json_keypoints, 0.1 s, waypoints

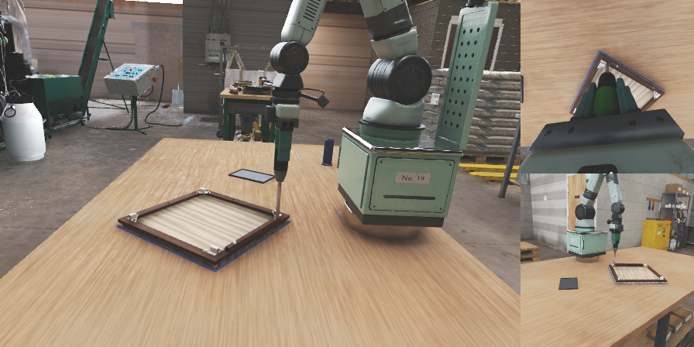R 282 30 191, 0 0 -100, -9 100 0, 35. Camera 373 879 396, -4 -96 -29, -100 3 5
{"arm": {"points": [282.6, 30.0, 311.0, 284.7, 2.4, 191.1, 279.8, 57.0, 191.0]}}

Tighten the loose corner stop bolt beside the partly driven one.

{"arm": {"points": [282.2, 29.5, 310.5, 284.4, 7.2, 190.5, 280.3, 52.1, 190.6]}}
